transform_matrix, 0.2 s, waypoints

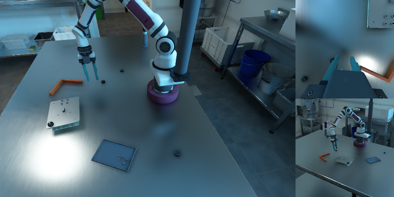R 368 -134 60, -3 18 -98, 100 2 -3, 36. Camera 218 646 588, -15 -72 -68, -98 20 0
matrix: -0.016 0.999 -0.029 0.368 0.983 0.021 0.182 -0.134 0.183 -0.026 -0.983 0.060; gripper: 0.036

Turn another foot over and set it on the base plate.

matrix: 0.048 0.999 0.003 0.344 0.941 -0.046 0.335 -0.151 0.335 -0.013 -0.942 0.049
